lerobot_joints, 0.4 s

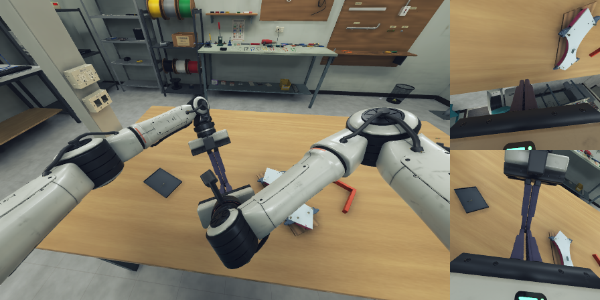R joints 88 8 -110 127 -146 100 104, 416 -3 153, 74 3 -67, 24 -94 22, 6. L joints 75 8 -75 49 -71 102 54, 449 4 143, -56 -33 -76, 25 -94 22, 2. Torso joints 364. Base. Head 0 44. Camera 152 0 577, 72 0 -69, 0 -100 0
{"right_j1.pos": 87.8, "right_j2.pos": 8.3, "right_j3.pos": -110.3, "right_j4.pos": 127.4, "right_j5.pos": -145.7, "right_j6.pos": 100.1, "right_j7.pos": 103.5, "right_grip.pos": 5, "left_j1.pos": 74.6, "left_j2.pos": 7.8, "left_j3.pos": -75.3, "left_j4.pos": 49.3, "left_j5.pos": -71.4, "left_j6.pos": 102.3, "left_j7.pos": 53.8, "left_grip.pos": 1, "t1.pos": 363.8, "forward.pos": 0.0, "left.pos": 0.0, "turn_left.pos": 0.0, "pan.pos": -0.1, "tilt.pos": 43.9}

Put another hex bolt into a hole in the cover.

{"right_j1.pos": 87.8, "right_j2.pos": 8.3, "right_j3.pos": -110.3, "right_j4.pos": 127.4, "right_j5.pos": -145.7, "right_j6.pos": 100.2, "right_j7.pos": 103.6, "right_grip.pos": 0, "left_j1.pos": 74.7, "left_j2.pos": 7.5, "left_j3.pos": -75.4, "left_j4.pos": 49.1, "left_j5.pos": -71.6, "left_j6.pos": 102.4, "left_j7.pos": 54.0, "left_grip.pos": 9, "t1.pos": 363.8, "forward.pos": 0.0, "left.pos": 0.0, "turn_left.pos": 0.0, "pan.pos": -0.1, "tilt.pos": 43.9}
